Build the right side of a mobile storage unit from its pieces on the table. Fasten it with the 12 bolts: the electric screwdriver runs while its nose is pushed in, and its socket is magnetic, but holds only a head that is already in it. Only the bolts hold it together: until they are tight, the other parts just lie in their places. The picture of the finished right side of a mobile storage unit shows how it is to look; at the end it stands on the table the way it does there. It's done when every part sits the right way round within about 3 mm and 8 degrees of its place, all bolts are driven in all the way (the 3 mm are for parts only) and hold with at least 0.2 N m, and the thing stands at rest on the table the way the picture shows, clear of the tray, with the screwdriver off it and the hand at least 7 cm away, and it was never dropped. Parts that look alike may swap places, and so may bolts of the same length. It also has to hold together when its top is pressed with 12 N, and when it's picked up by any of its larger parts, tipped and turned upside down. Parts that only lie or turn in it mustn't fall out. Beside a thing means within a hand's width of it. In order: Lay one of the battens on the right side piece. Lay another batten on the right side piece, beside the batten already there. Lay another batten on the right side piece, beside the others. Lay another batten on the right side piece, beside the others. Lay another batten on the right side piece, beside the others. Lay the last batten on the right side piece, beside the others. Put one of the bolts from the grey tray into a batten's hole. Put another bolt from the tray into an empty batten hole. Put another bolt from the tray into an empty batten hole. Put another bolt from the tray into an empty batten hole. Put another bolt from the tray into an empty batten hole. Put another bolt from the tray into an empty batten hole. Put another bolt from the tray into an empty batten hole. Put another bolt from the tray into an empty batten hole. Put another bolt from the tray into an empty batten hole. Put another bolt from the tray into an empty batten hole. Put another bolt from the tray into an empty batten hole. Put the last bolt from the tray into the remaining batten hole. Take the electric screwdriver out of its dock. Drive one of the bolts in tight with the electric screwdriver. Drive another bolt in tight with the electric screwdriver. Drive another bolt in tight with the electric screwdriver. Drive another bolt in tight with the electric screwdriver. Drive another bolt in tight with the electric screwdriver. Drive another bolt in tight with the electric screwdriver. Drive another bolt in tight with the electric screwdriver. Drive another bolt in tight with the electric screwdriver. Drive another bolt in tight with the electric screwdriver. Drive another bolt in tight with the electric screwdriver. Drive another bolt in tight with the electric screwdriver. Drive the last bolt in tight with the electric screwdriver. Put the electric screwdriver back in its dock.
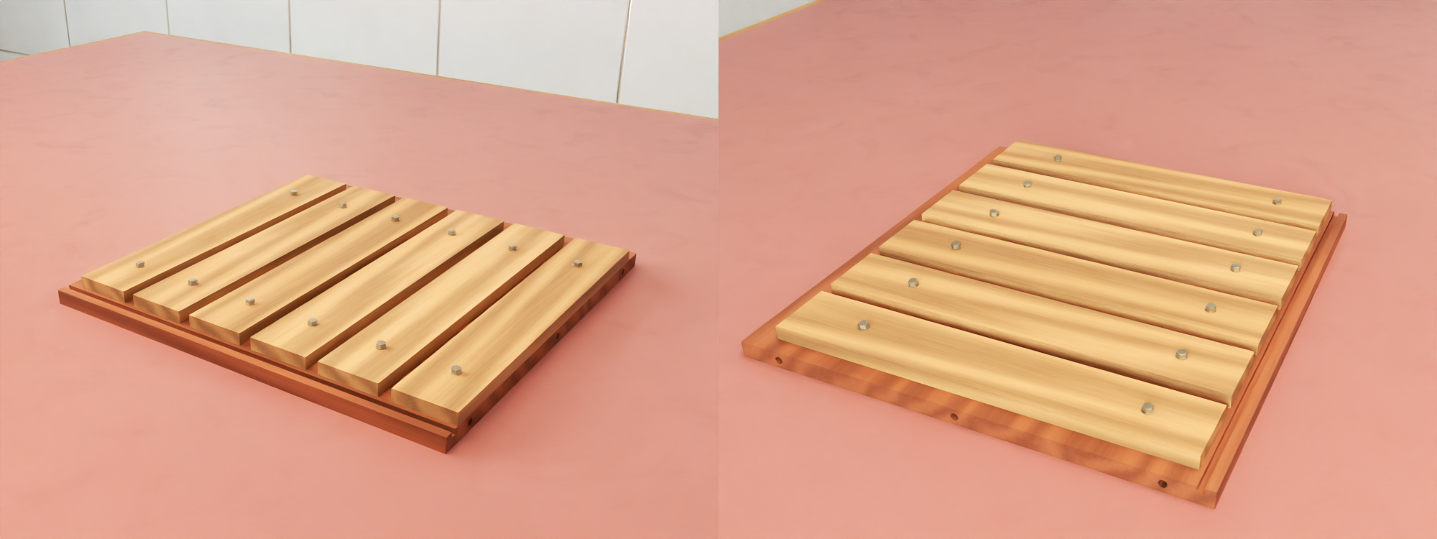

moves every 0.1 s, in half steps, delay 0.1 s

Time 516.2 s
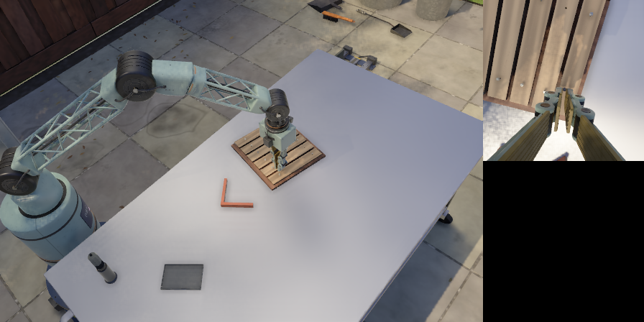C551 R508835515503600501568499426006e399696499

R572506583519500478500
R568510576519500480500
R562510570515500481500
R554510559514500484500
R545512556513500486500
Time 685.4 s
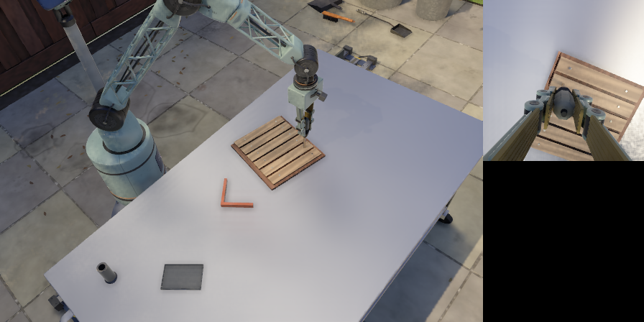C551 R536818543499600498435498424030e440659551

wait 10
R500508500
R500500500
R498492501
R498486501
R501482496
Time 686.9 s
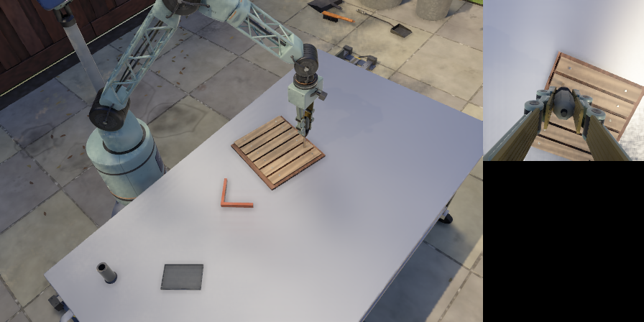C551 R536817543499600498435498424030e440658551

R511472480
R522472467
R528482459
R528496459
R520508469
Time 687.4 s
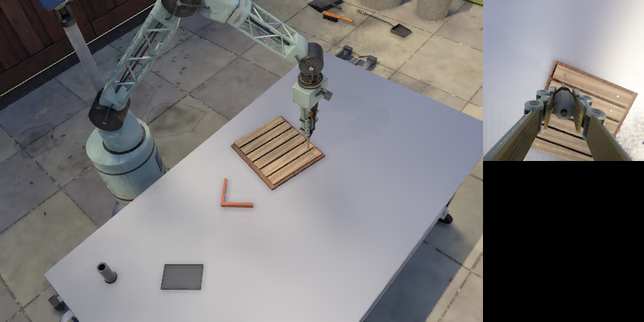C551 R540811536498600499435498424030e440658548

R512512482
R504508493497500497500
hold
R501496502
hold
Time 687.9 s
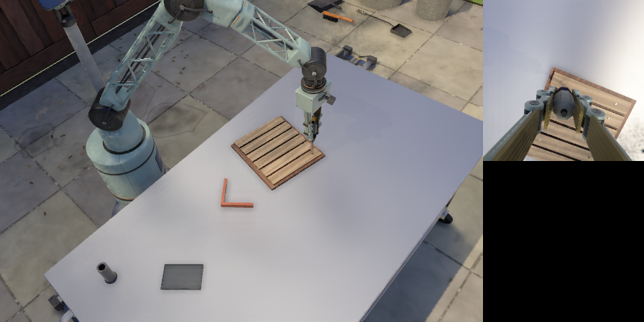C551 R542813532500600498435498424030e442660546

hold
hold
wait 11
R501500498
hold
hold
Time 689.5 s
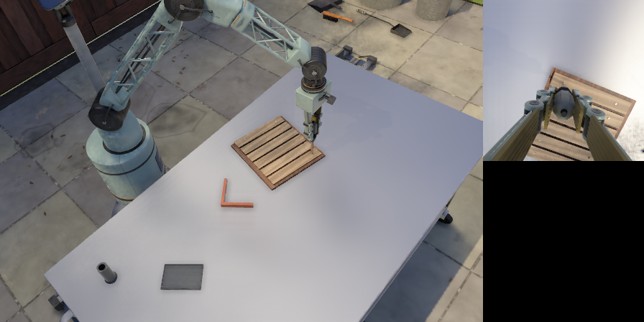C551 R542813532499600498435498424030e442660546

hold
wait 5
R502502499
R502508499
R502512499
R500512500
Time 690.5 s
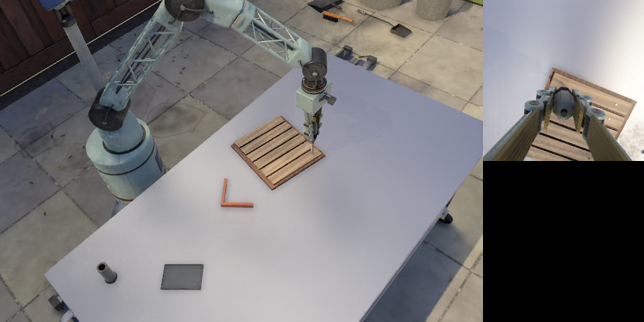C551 R543814532499600498435498424030e443661546

R500514500
R500514500
hold
hold
hold
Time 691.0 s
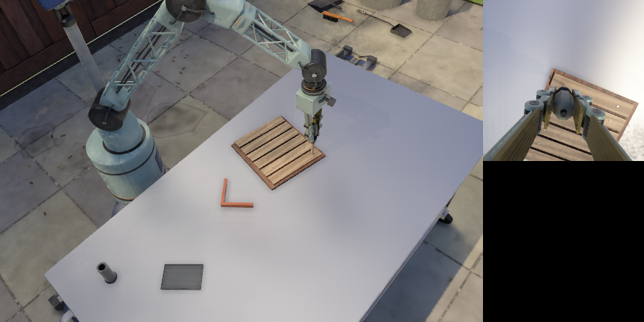C551 R543816532500600498435498424030e443661546

R498510501
R498510501
hold
R500510500
hold
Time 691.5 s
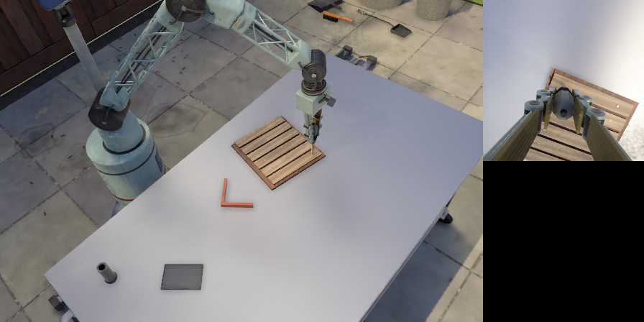C551 R543816532500600498435498424030e443662546

hold
hold
R498510501
R498512501
hold
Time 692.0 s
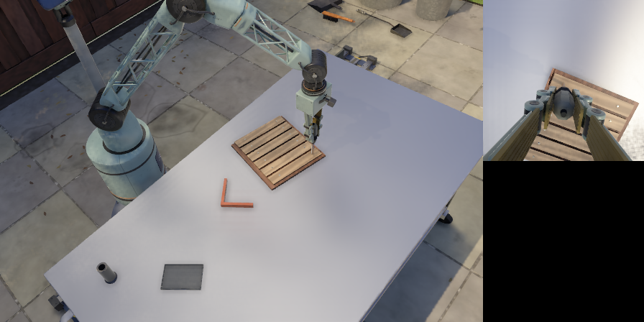C551 R543816532500600498435498424030e443662546

hold
hold
hold
hold
R498512501
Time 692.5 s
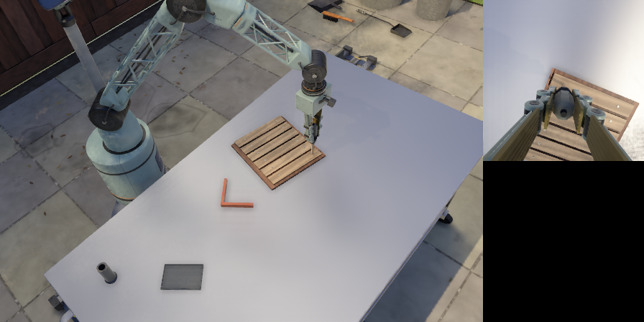C551 R543817532500600498435498424030e443662546

hold
hold
hold
hold
R500512500
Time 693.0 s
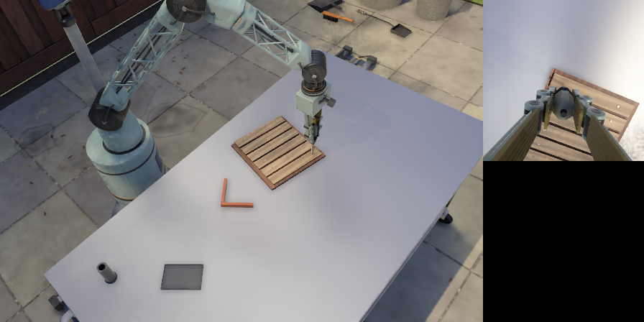C551 R543817532500600498435498424030e443662546

hold
hold
R498512501
hold
hold
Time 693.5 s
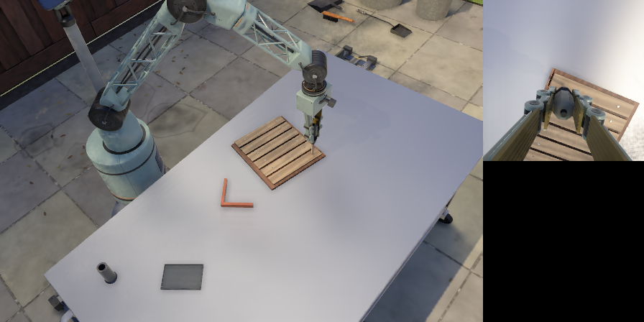C551 R543817532500600498435498424030e444662546

hold
R498512501
hold
hold
hold
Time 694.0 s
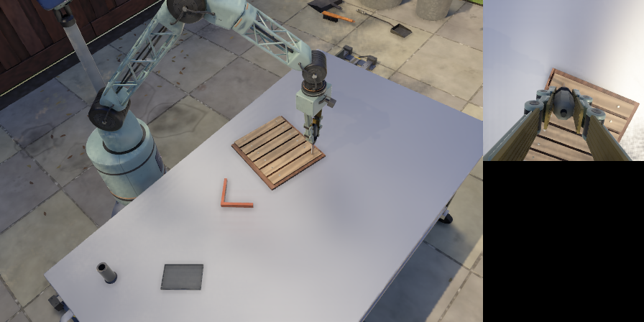C551 R543817532500600498435498424030e444662546

hold
R498512501
hold
hold
hold
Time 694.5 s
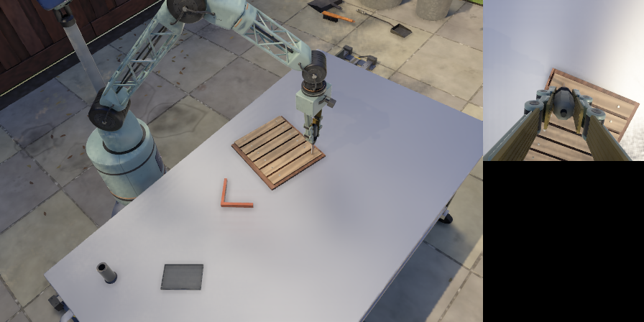C551 R543817532500600497435498424030e444662546

R500512500
hold
hold
R498512501
hold
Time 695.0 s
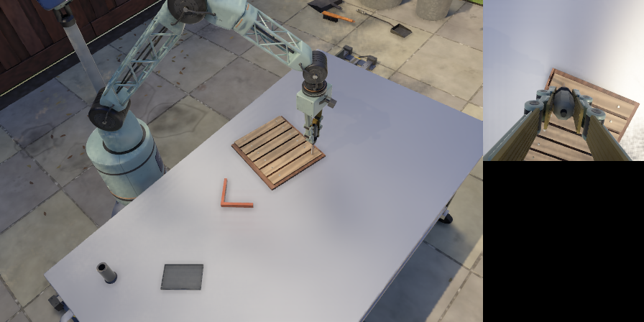C551 R543817532500600498435498424030e444662546

R498512501
hold
R498514501
hold
hold
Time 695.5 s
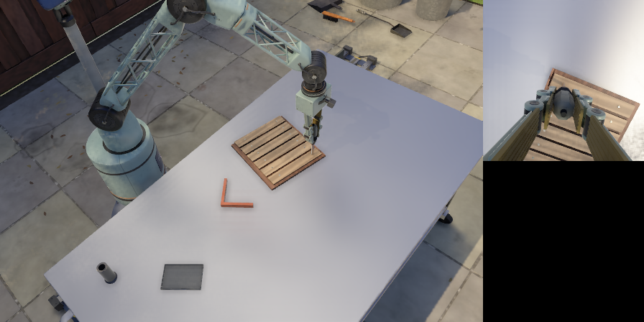C551 R543818532500600498435498424030e444662546

hold
hold
hold
hold
hold
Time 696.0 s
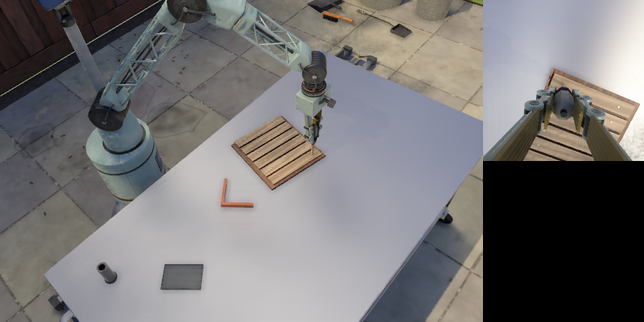C551 R543818532500600497436498424030e444662546

hold
hold
hold
hold
R498514501
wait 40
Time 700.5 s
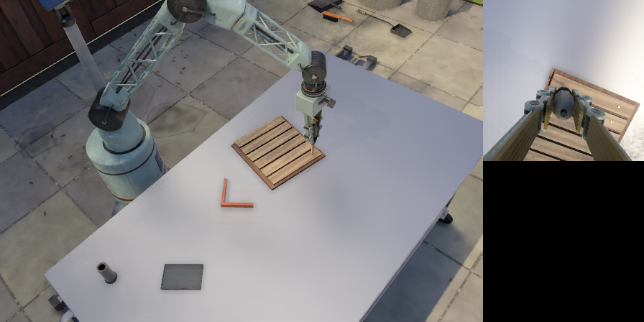C551 R543818532500600498435498424030e444662546

hold
hold
hold
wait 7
R500506500
R500498500
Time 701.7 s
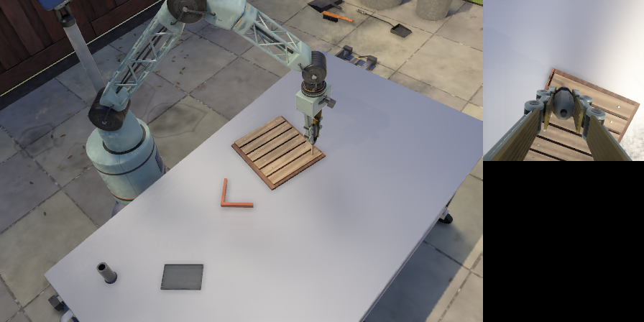C551 R543818532500600498435498424030e444662546

R500490500
R499488498
R495468497
R488448493
R465444481
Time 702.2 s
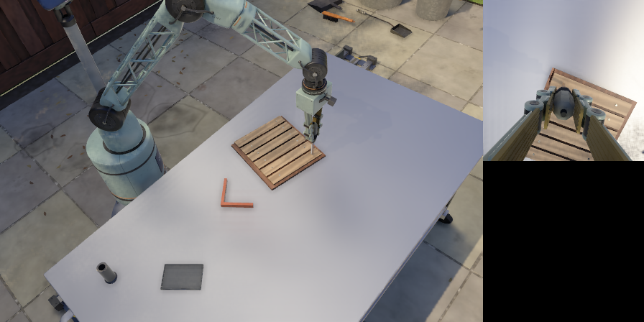C551 R542813532499600498435498424030e442661546

R440454463
R419468450
R409478443
R408490439
R409492437
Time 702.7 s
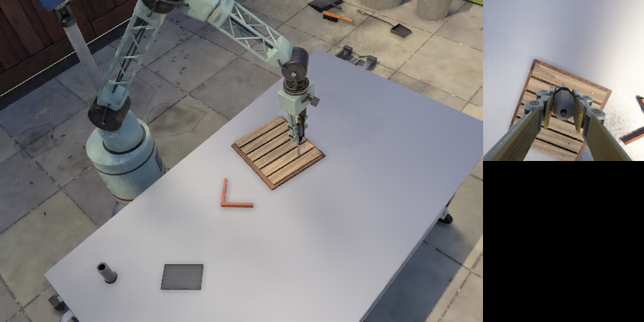C551 R525804521501600498435499424030e427649542

R410492439
R408494439
R408494439
R408492439
R408488441
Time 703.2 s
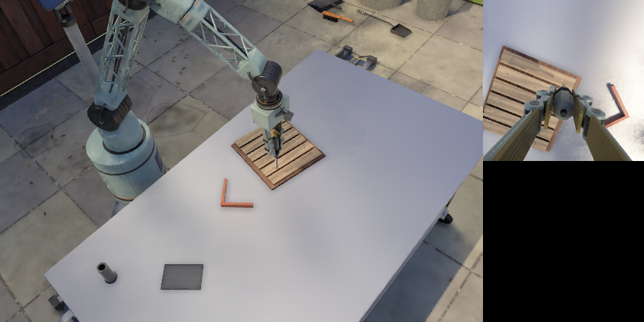C551 R501803505501600499435500424030e412641535

R406488442
R408490441
R408492439
R407492437
R408490439
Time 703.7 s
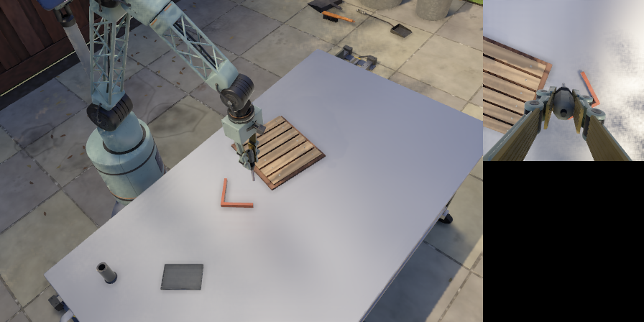C551 R477800490501600499435500424030e396634530

R408490441
R405492444
R405492446
R407488445
R406486442
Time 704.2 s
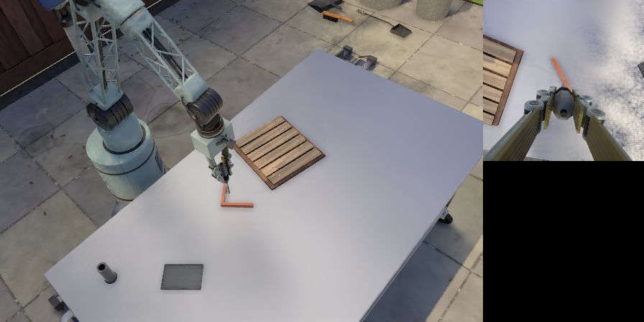C551 R452799475501600499435500424030e381630527

R403486436
R400488435
R401488437
R403492436
R405494436
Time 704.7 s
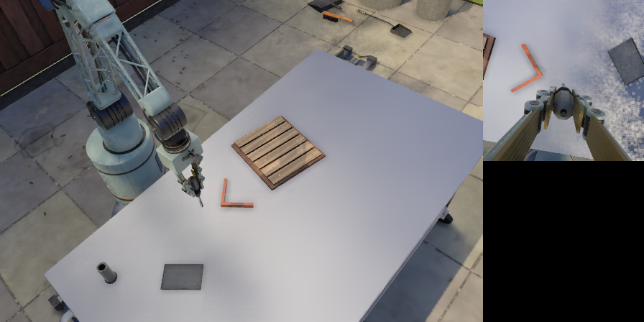C551 R427795460502600499435501424030e367627524

R411492436
R411490438
R408490441
R402490443
R404490442
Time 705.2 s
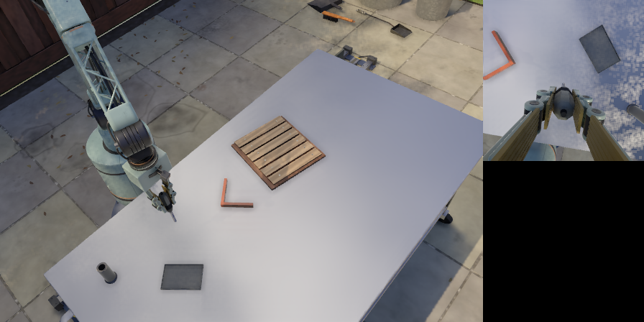C551 R403794444501600499435500424030e358626520

R407492437
R409492437497500505500
R408490439
R406490442
R406492442
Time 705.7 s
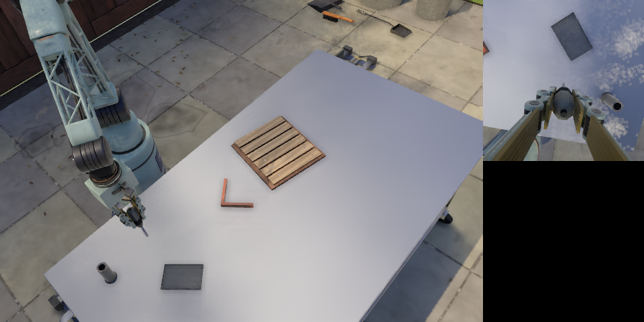C551 R379791429502600499435500424030e349626515

R406494440
R405494438
R411494436
R418494438
R429496448
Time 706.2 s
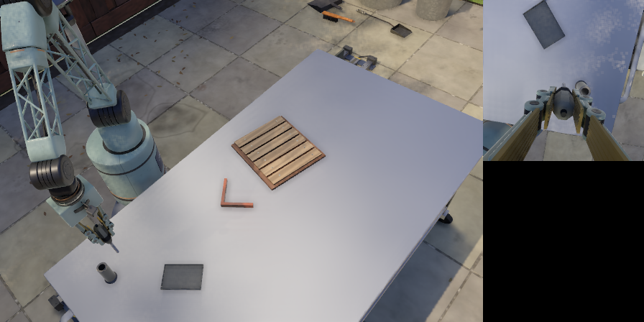C551 R355790414502600499435500424030e341628507

R438500457
R453508468
R467514480
R485514490
hold
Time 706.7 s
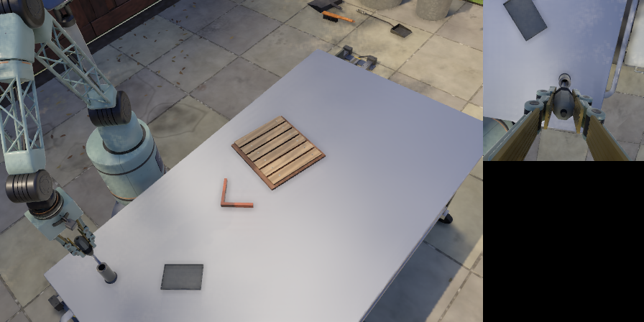C551 R342792406500600498435499424030e336631500

hold
R500498500
hold
hold
hold
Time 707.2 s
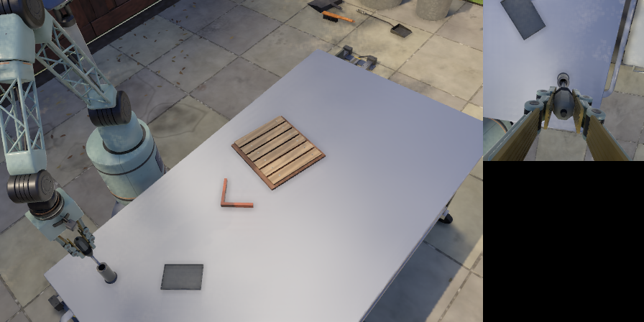C551 R342792406500600498435498424030e337631500

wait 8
R500510500
R502530499
R502550499
R500556500
R498558501
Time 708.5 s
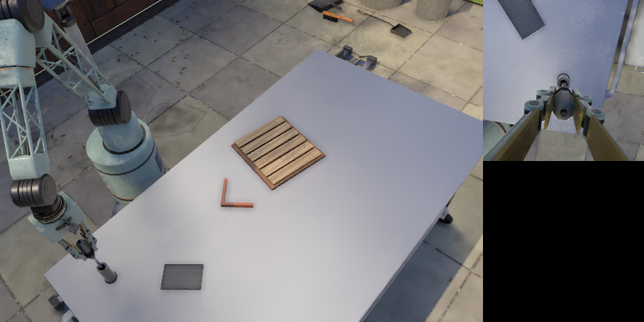C551 R343798406500600498435498424030e337633496

R498558501
R498556501
R498554501
R498548501
R500540500
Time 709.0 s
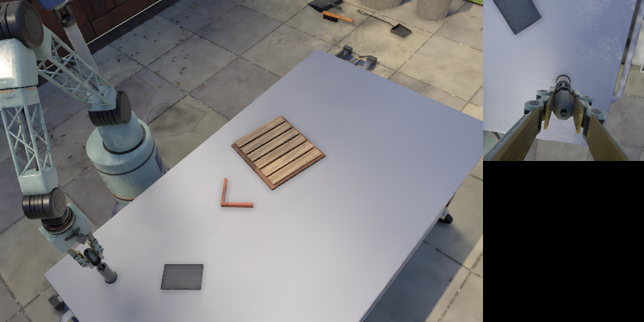C551 R342814406500600498435499424030e337637485

R500522500
hold
hold
hold
hold
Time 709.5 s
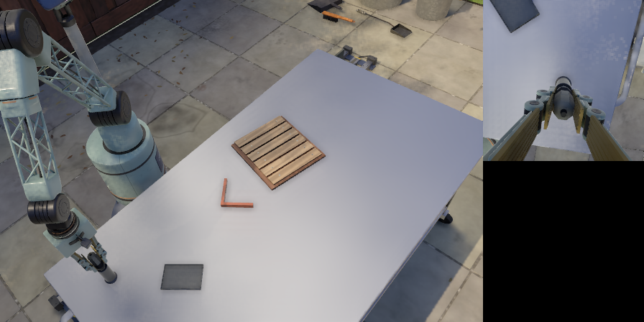C551 R342820406500600498435498424030e337640481

hold
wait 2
R498502501
R498504501
R498508501
R500498500500500500500
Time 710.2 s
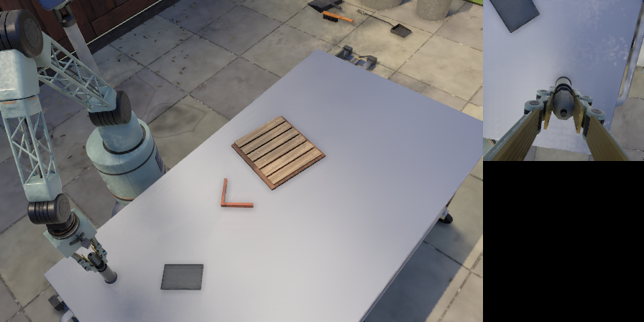C551 R342820406500600498435499424030e337640481

hold
hold
hold
R498498501
hold
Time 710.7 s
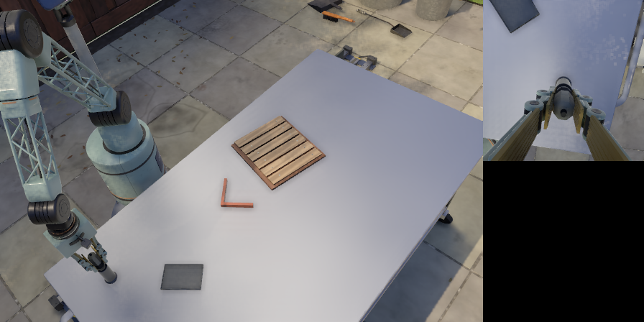C551 R342820406500600498435499424030e337640481

hold
R498498501501500502500
hold
R498500501501500502527
hold
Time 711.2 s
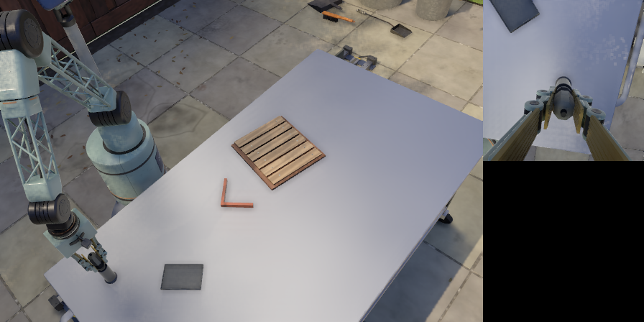C551 R342820406500600498435498424030e337640481

hold
hold
hold
hold
R500496500
R500480500
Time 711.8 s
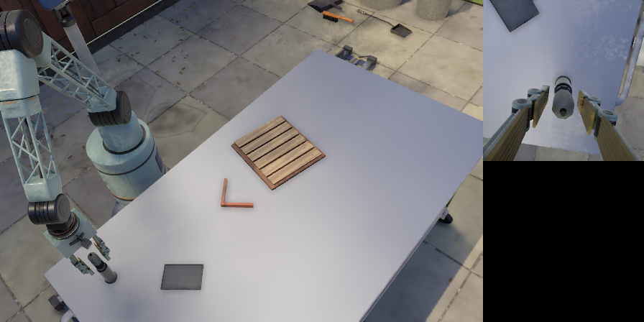C551 R342820406500600498435498424057e337640481

R502458501
R502434501
R502420501
R502416501
R502418501
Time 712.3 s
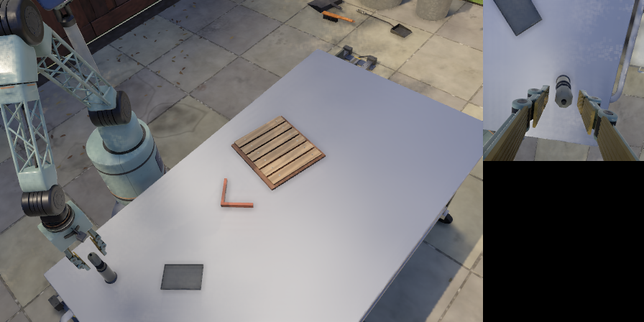C551 R342808406500600497435498424058e337635490

R499426498
R498436499
R498462499
hold
hold
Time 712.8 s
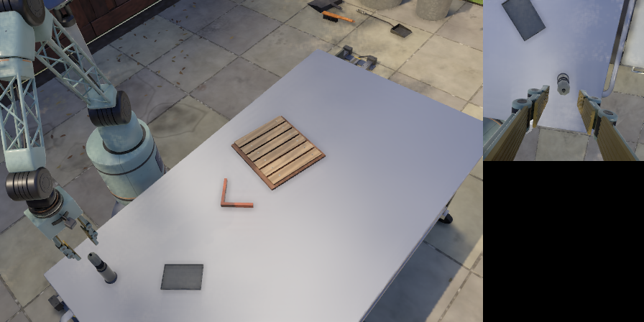C551 R343790406500600497435498424057e336630502

hold
hold
hold
hold
hold
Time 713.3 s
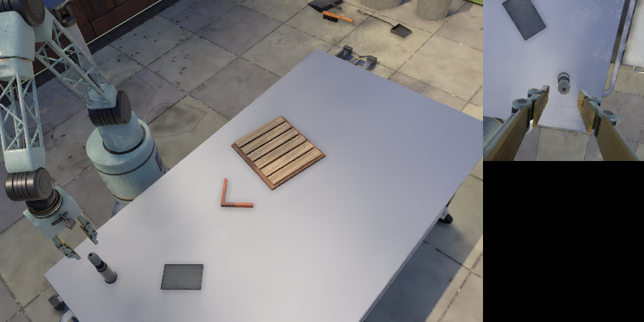C551 R342790406500600498435498424058e336630501

hold
hold
hold
hold
hold
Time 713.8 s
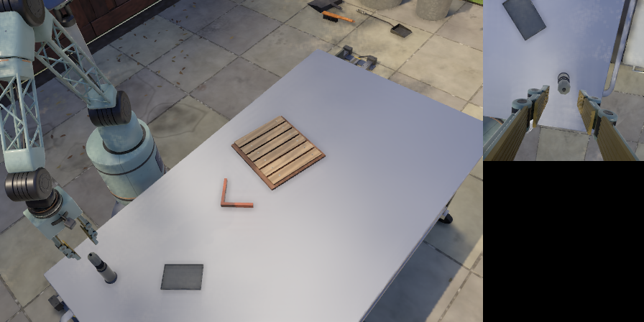C551 R342790406500600498435498424058e336630501

done
